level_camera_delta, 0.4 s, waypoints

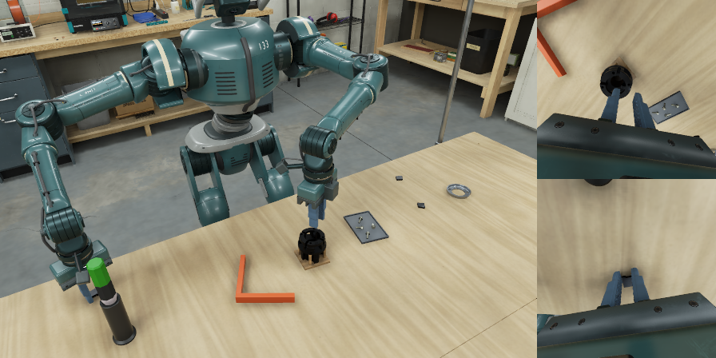R -438 709 605, 0 100 0, -72 0 -70, 18. L 88 609 727, 1 100 0, 55 -1 84, 24. Base. Camera 721, -3 56 83, 100 5 0

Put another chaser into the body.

R501489501500500500491 L494487503498492505500
